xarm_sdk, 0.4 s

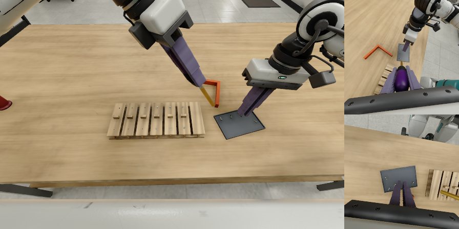R 410 -232 60, -4 11 -99, 1 99 11, 8. L 403 -51 205, 0 -55 -84, -85 -44 29, 31. Base. Camera 143 0 421, 58 0 -82, 0 -100 0
right.set_servo_cartesian([409.9, -231.6, 60.4, 173.8, -2.2, 179.5])
right.set_gripper_position(53)
left.set_servo_cartesian([402.6, -51.4, 205.2, 160.8, -27.9, -53.1])
left.set_gripper_position(207)
base.move(0.0, 0.0, 0.0)

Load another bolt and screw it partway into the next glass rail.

right.set_servo_cartesian([415.0, -283.1, 58.9, 179.4, 3.6, 197.9])
right.set_gripper_position(60)
left.set_servo_cartesian([402.2, -51.2, 205.7, 161.0, -27.9, -53.4])
left.set_gripper_position(0)
base.move(-0.2, 0.0, 0.0)
